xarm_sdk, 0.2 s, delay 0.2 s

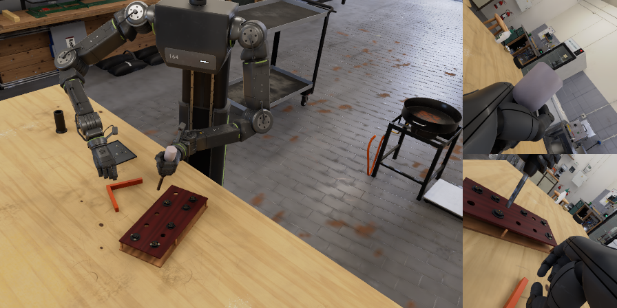R 500 -152 857, 8 15 -99, 69 70 17, 2, tips 14 28 91, 15 50 92, 5 36 62, -9 34 56, -18 33 50. L 550 14 998, 70 -69 19, -72 -68 14, 0, tips 30 -53 86, 17 -30 59, 5 -29 59, -8 -25 55, -18 -25 53. Base. Camera 1541 431 1787, -81 -14 -57, -22 97 8
right.set_servo_cartesian([500.4, -152.1, 856.8, 170.4, -2.6, 135.8])
right.set_gripper_position(26)
right.move_thumb(14.1, 28.2, 90.6)
right.move_index(15.1, 50.5, 92.0)
right.move_middle(5.1, 36.2, 61.8)
right.move_ring(-8.7, 33.6, 55.5)
right.move_little(-18.2, 33.0, 50.1)
left.set_servo_cartesian([549.9, 13.7, 998.4, 36.1, -76.0, 98.3])
left.set_gripper_position(0)
left.move_thumb(29.5, -53.2, 86.2)
left.move_index(16.7, -30.2, 58.6)
left.move_middle(4.7, -29.0, 58.7)
left.move_ring(-7.8, -25.4, 55.4)
left.move_little(-17.8, -24.5, 53.4)
base.move(0.0, 0.0, 0.0)

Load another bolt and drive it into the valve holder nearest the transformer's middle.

right.set_servo_cartesian([432.4, -203.1, 833.8, 174.9, -7.2, 150.3])
right.move_thumb(13.9, 28.6, 90.8)
right.move_index(15.2, 50.0, 91.6)
right.move_middle(5.0, 35.5, 61.1)
right.move_ring(-8.7, 33.5, 55.5)
right.move_little(-18.0, 32.6, 49.8)
left.set_servo_cartesian([497.3, 71.9, 1001.5, 57.5, -61.7, 88.2])
left.move_thumb(28.4, -54.9, 85.2)
left.move_index(18.2, -39.2, 46.6)
left.move_middle(3.7, -37.9, 48.6)
left.move_ring(-9.4, -34.4, 43.4)
left.move_little(-17.9, -33.5, 37.3)
base.move(0.1, -0.1, 0.0)
